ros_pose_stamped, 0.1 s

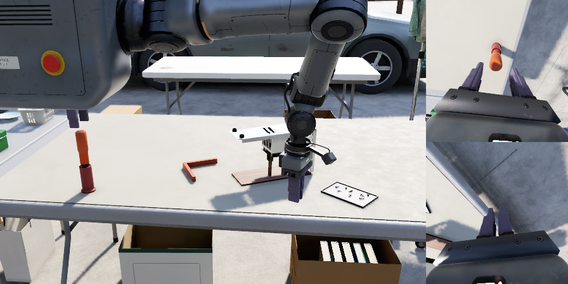R 180 -535 108, 0 0 -100, -91 41 0, 12. L 341 129 244, 0 0 -100, -100 1 0, 58. Base. Camera -833 -473 642, 92 14 -36, 15 -99 -2
right_pose: {position: {x: 0.1799, y: -0.5351, z: 0.1079}, orientation: {x: -0.544, y: 0.839, z: -0.001, w: 0.000}}
right_gripper: {position: 0.0118}
left_pose: {position: {x: 0.3413, y: 0.1289, z: 0.2444}, orientation: {x: 0.705, y: -0.709, z: 0.001, w: 0.000}}
left_gripper: {position: 0.0585}
base: {forward: 0.0000, left: 0.0000, turn_left: 0.000}

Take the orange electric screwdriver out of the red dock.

right_pose: {position: {x: 0.1801, y: -0.5354, z: 0.1081}, orientation: {x: -0.545, y: 0.839, z: 0.000, w: 0.000}}
left_pose: {position: {x: 0.3443, y: 0.1323, z: 0.2364}, orientation: {x: 0.710, y: -0.704, z: 0.000, w: 0.001}}
base: {forward: 0.0001, left: 0.0000, turn_left: 0.000}
